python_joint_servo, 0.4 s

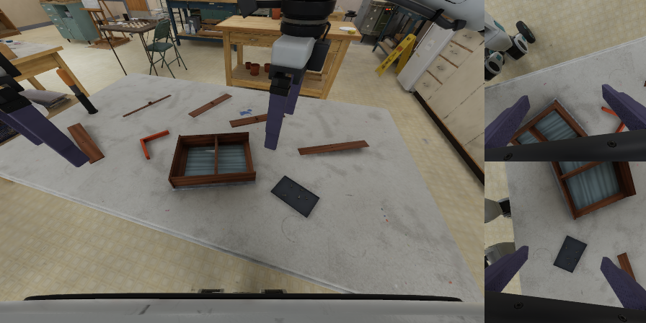R joints 109 24 -84 90 -72 103 4, 448 -86 308, -1 0 -100, 90 -43 0, 128. L joints 114 72 -85 109 -73 113 15, 374 369 307, 0 -1 -100, 43 90 -1, 128. Torso joints 330. Base. Head 0 50. Camera 148 2 534, 64 0 -77, 0 -100 0
right.servo_j([1.906, 0.422, -1.472, 1.564, -1.255, 1.805, 0.073])
right.gripper.move(0.128)
left.servo_j([1.984, 1.264, -1.479, 1.897, -1.275, 1.979, 0.256])
left.gripper.move(0.128)
torso.move(0.330)
base.move(0.000, 0.000, 0.000)
head.move(0.002, 0.873)

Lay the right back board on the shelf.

right.servo_j([1.906, 0.529, -1.471, 1.658, -1.253, 1.806, 0.132])
left.servo_j([1.966, 1.154, -1.503, 1.843, -1.284, 1.937, 0.231])
torso.move(0.334)
base.move(0.041, 0.000, -0.001)
